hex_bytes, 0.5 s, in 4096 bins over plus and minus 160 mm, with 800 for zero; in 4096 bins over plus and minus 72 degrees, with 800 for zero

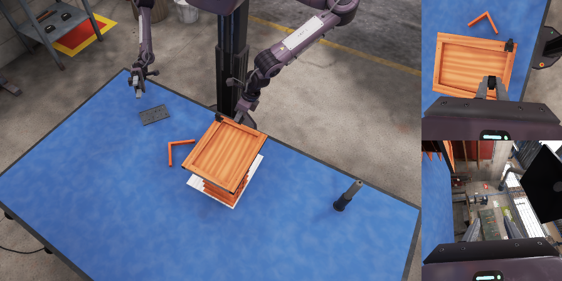R -365 919 907, 15 -29 -95, -3 -96 29, 53. L 78 910 733, -29 96 -4, 42 17 89, 17. Base. Camera 1186, -3 83 56, 100 4 0

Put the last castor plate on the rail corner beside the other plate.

8027FE80580080080083A3A88FA7A37036B086AFF4800800800
